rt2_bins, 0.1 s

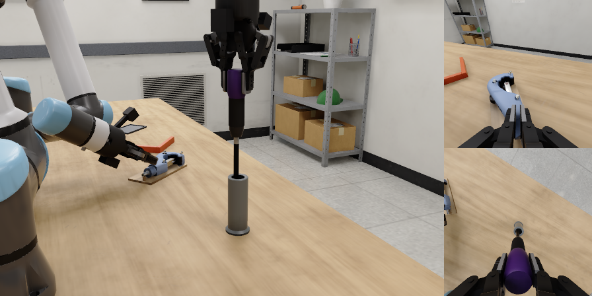R 472 -353 1057, 0 0 -100, 50 -87 0, 34. L 380 -10 818, 80 29 -53, 34 -94 0, 6. Camera 148 -1066 1163, 37 89 -29, 92 -38 0

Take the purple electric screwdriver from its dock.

0 129 134 142 128 128 128 254 128 128 128 128 128 128 231
